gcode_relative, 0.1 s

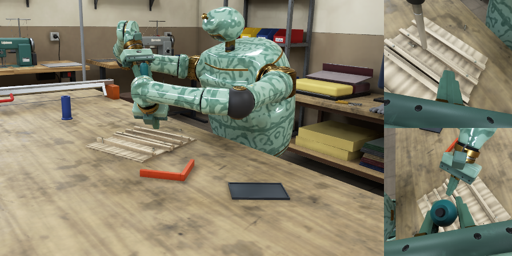R 524 -47 226, 0 60 -80, 100 0 0, 29. L 522 21 81, -50 -50 -71, -70 71 0, 0. Base. Camera 1206 1175 439, -57 -78 -26, -81 58 2

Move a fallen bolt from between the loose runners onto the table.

T1 G91 G1 X12.7 Y-16.5 Z0.4 A0.0 B0.0 C0.0 S1.2
